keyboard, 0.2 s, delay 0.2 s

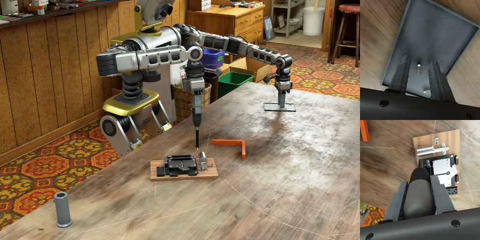R 49 633 1635, 5 100 0, 13 0 -99, 32. L 468 833 2185, 1 100 0, -6 0 100, 28. Base. Camera 853, -1 38 92, 100 2 0

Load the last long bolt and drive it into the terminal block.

R> x32 L> d6 r2
